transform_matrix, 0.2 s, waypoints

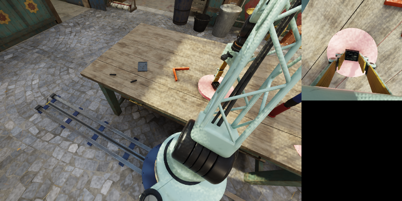R 270 -490 76, -4 3 -100, 90 -42 -4, 58. Base. Camera 41 173 664, 48 -29 -83, -51 -86 0
matrix: 0.426 0.904 -0.038 0.270 0.905 -0.425 0.025 -0.490 0.007 -0.045 -0.999 0.076; gripper: 0.058
base: 0.000 0.000 0.000

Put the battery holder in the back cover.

matrix: 0.427 0.901 -0.072 0.271 0.904 -0.426 0.035 -0.490 0.001 -0.080 -0.997 0.071; gripper: 0.048
